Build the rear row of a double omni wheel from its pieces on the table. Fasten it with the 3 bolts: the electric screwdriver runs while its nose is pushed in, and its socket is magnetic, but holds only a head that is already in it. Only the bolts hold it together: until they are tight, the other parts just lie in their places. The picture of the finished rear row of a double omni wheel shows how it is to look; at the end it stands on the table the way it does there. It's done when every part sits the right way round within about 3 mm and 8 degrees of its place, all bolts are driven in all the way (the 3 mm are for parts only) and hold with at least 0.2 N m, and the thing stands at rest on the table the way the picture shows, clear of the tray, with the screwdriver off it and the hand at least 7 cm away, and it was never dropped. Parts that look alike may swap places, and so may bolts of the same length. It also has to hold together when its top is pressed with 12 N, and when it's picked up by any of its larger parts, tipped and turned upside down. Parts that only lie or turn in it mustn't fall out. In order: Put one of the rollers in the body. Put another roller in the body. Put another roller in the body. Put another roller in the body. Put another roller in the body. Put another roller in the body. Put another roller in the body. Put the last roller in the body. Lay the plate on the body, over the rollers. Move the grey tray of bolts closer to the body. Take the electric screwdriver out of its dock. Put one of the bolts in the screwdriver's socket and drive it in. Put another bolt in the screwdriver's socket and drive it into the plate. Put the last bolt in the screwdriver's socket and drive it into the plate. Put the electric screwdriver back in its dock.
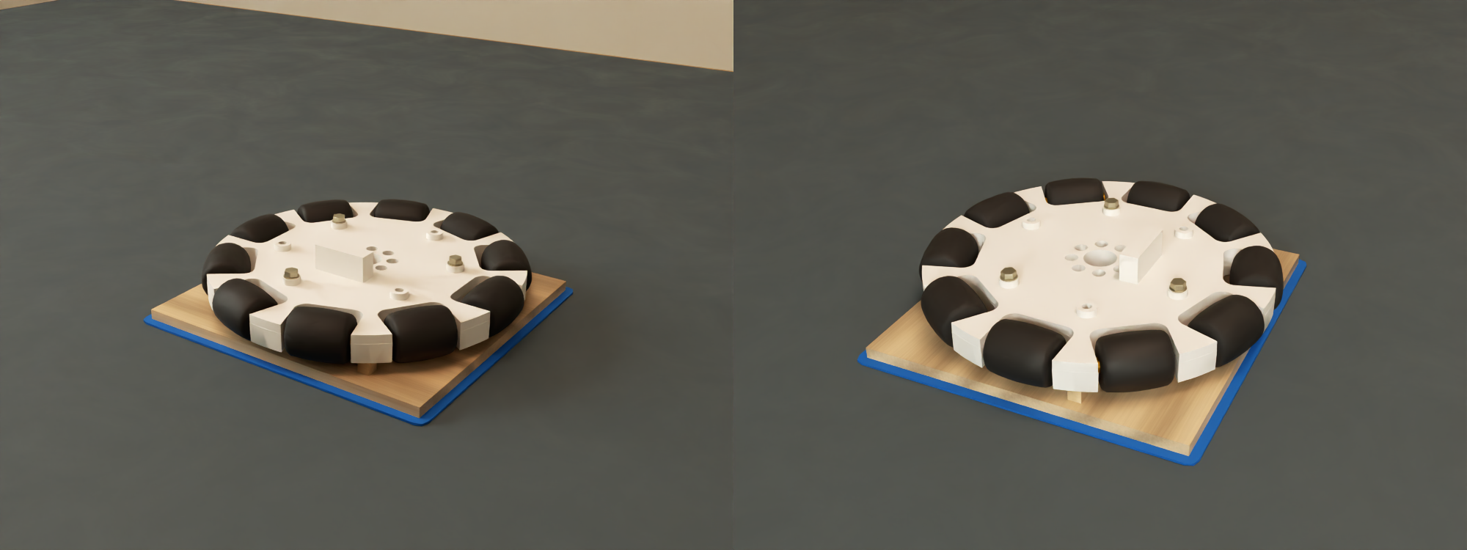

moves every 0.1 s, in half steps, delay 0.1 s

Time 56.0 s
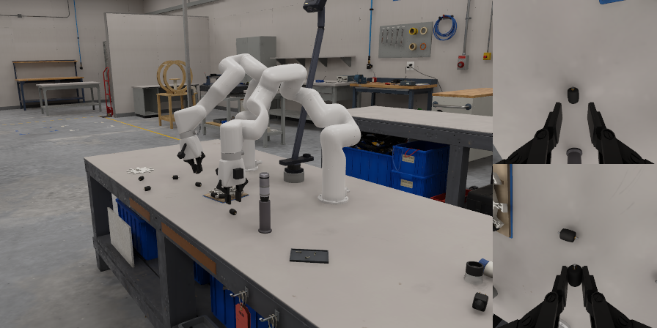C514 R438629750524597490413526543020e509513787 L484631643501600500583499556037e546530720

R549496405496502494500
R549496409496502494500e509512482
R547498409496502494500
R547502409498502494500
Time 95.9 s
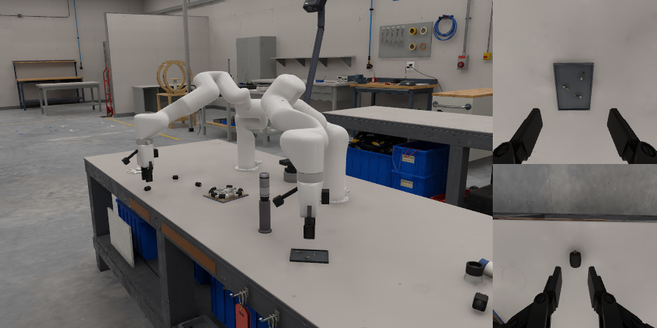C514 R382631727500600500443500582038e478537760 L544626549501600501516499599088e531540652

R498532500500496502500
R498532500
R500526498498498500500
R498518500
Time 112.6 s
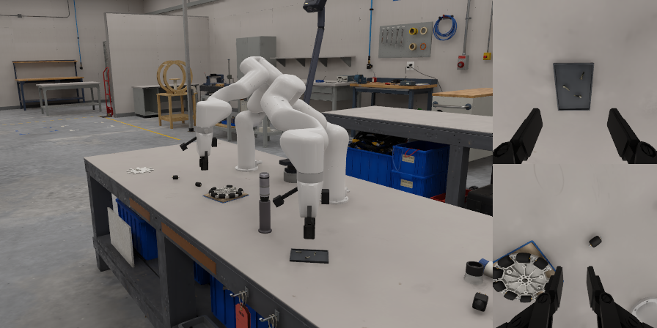C514 R446618728493599509475490596035e527520787 L544626549501600501516499599088e531540652

R429508580494508498500
R423510584494510498506
R423514584494512498500
R427516580494512498500
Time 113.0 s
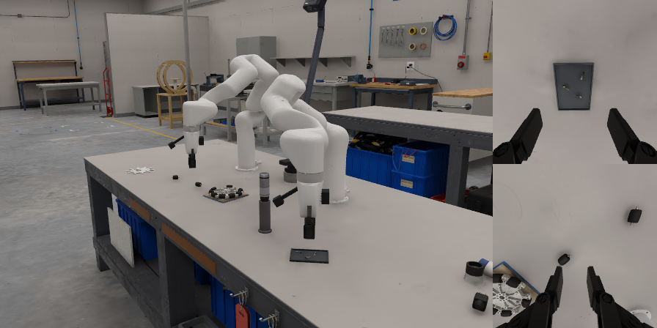C514 R430620746496600505482495598039e520516788 L544626549501600501516499599088e531540652

R427520578496510498496
R427526578496508498497
R434532574496506498500
R442538567496504498500
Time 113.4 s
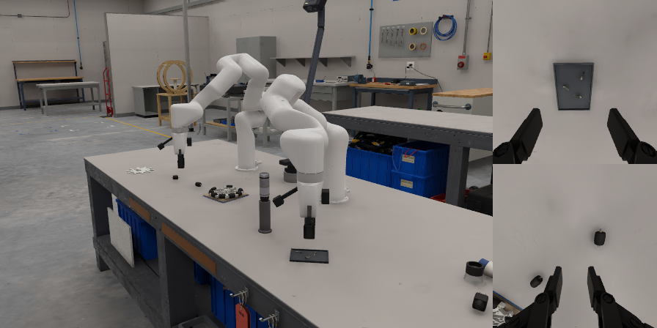C514 R415625764499600501489499599038e506513788 L544626549501600501516499599088e531540652

R459532548498504500500
R472522532498504502500
R489512511
hold
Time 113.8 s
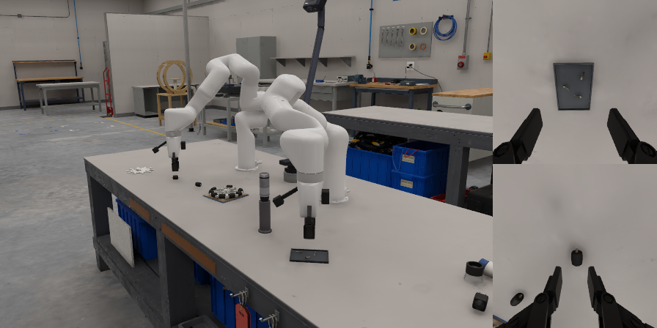C514 R407631773500600499491501600038e493511789 L544626549501600501516499599088e531540652

R500502498500500500500
hold
hold
hold
hold
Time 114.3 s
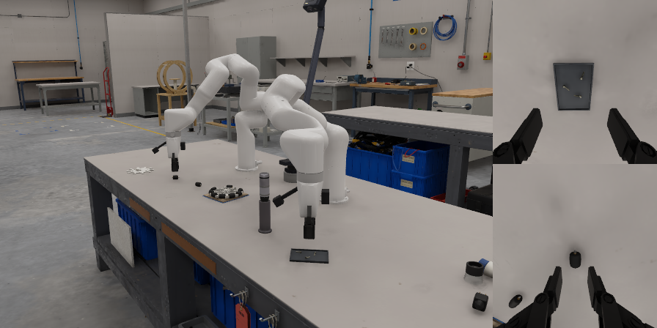C514 R407631773500600499491501600038e492511789 L544626549501600501516499599088e531540652

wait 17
R500510500500498500500
R500522500500496500500
R500532500
R498536500500498500500
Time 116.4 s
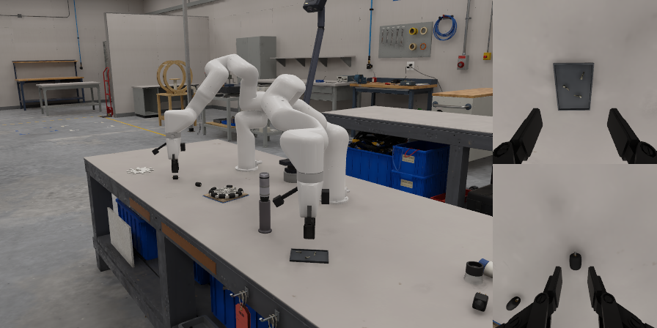C514 R407634773500600499490501599038e491512788 L544626549501600501516499599088e531540652

R498532500
R498520502
R500510500
hold
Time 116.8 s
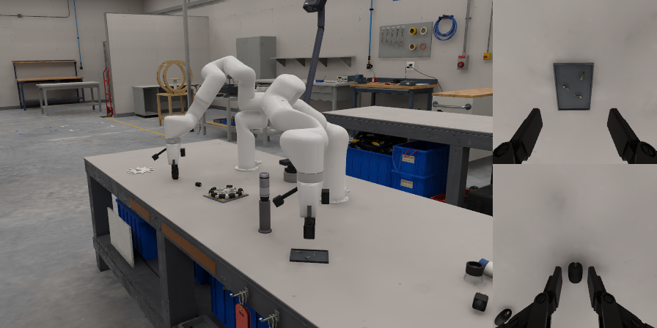C514 R406640773500600500489500599038e487514784 L544626549501600501516499599088e531540652

hold
R500500500500500500462
hold
hold
hold
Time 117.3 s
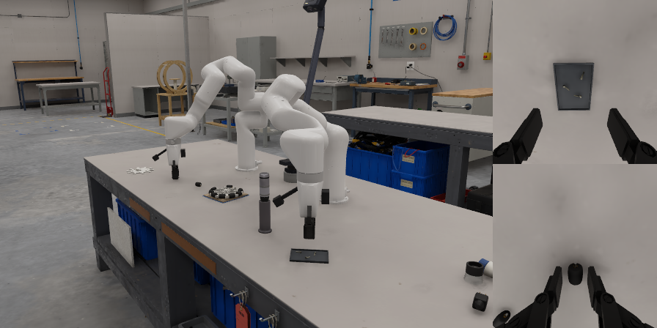C514 R406641773500600499489501599034e487514783 L544626549501600501516499599088e531540652

hold
R500500500
hold
hold
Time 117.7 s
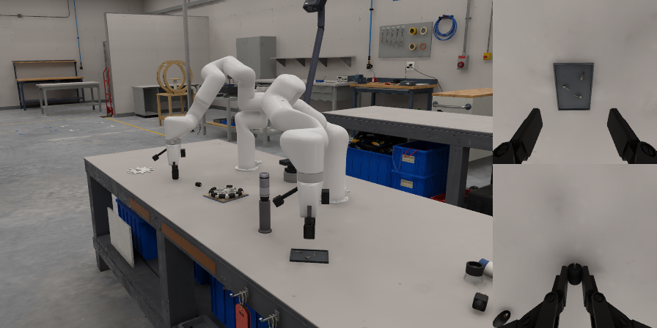C514 R406640773500600499489501599021e487514783 L544626549501600501516499599088e531540652

hold
hold
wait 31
R500490500
R500476498
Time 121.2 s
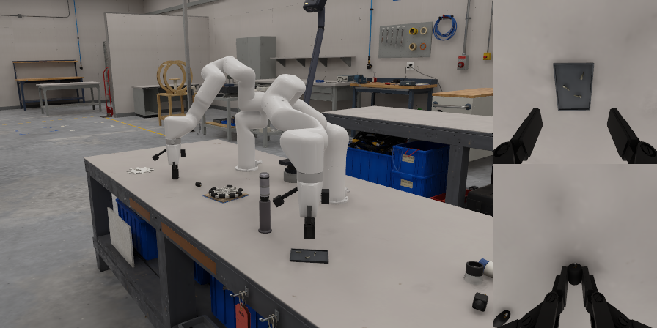C514 R406640773500600500489500599020e487514783 L544626549501600501516499599088e531540652

R501454490498498500500
R505438476496494498500e528480540
R511446451496492496500
R521468419494490496500
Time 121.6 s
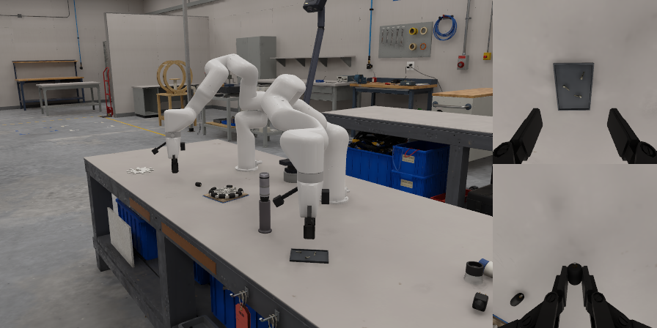C514 R407630770500600497487503599020e491511790 L544626549501600501516499599088e531540652

R538486404496488496500
R552492403494490498500 L500500500
R563496407494490498500
R571498418494490496500e522498505
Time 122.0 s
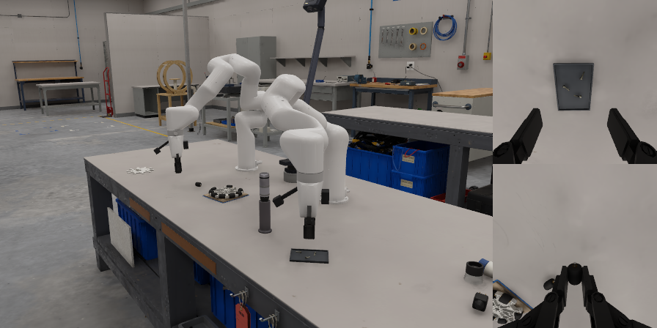C514 R416627750503600494479507598020e495510791 L544626549501600501516499599088e531540652

R579498420492490496500
R580498426492492498500
R582502437494492498500
R590502437494490496500
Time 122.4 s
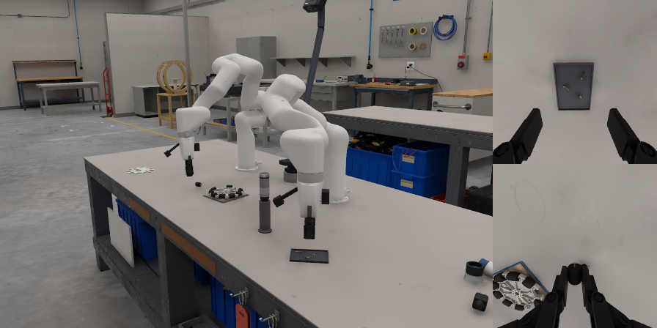C514 R432626733506599489473512596020e499510793 L544626549501600501516499599088e531540652

R595502443494490498500e515496517
R597500449494492498500
R596504463494492498500
R590506473494492498500
